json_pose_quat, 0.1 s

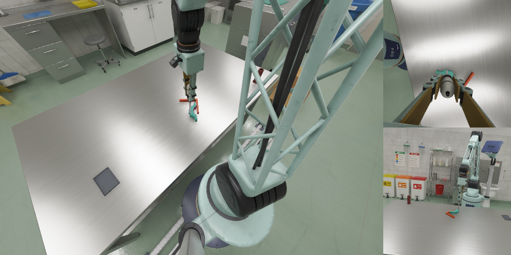R 511 -88 192, 2 -3 -100, 100 -5 2, 34. Base. Head -30 56. Camera 41 174 666, 48 -28 -83, -50 -86 0
{"arm": {"position": [0.511, -0.088, 0.192], "rotation": [0.017, 0.723, 0.690, -0.001], "gripper": 0.034}, "base": [0.000, 0.000, 0.000], "head": [-0.527, 0.978]}

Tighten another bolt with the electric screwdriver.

{"arm": {"position": [0.511, -0.088, 0.193], "gripper": 0.000}}
